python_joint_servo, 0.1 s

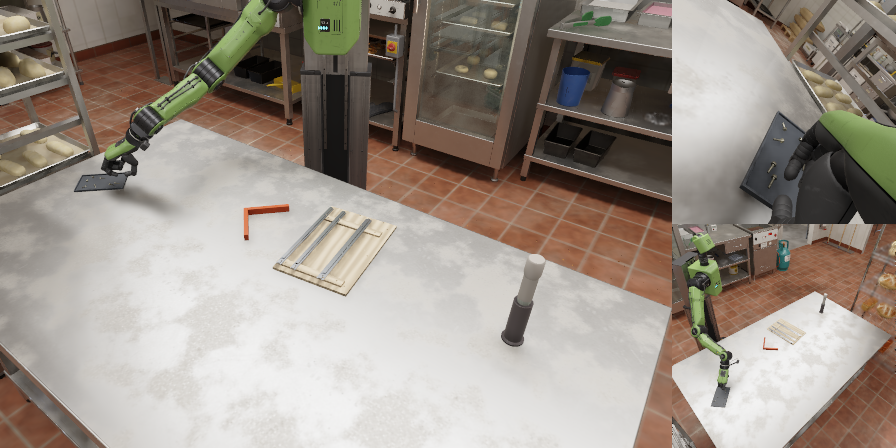R joints 17 43 60 -69 67, 452 -635 25, -6 -11 -99, 20 -98 9, 8, tips 17 30 106, 18 64 108, 7 43 74, -10 40 66. Torso joints 704. Base. Camera 1760 153 845, -80 -7 -59, -8 100 0
arm.servo_j([0.299, 0.751, 1.054, -1.203, 1.173])
arm.gripper.move(0.008)
arm.move_thumb(0.017, 0.030, 0.106)
arm.move_index(0.018, 0.064, 0.108)
arm.move_middle(0.007, 0.043, 0.074)
arm.move_ring(-0.010, 0.040, 0.066)
torso.move(0.704)
base.move(0.000, 0.000, 0.000)

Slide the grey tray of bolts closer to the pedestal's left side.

arm.servo_j([0.292, 0.740, 1.009, -1.155, 1.169])
arm.move_index(0.018, 0.063, 0.108)
arm.move_middle(0.006, 0.044, 0.074)
arm.move_ring(-0.010, 0.041, 0.065)
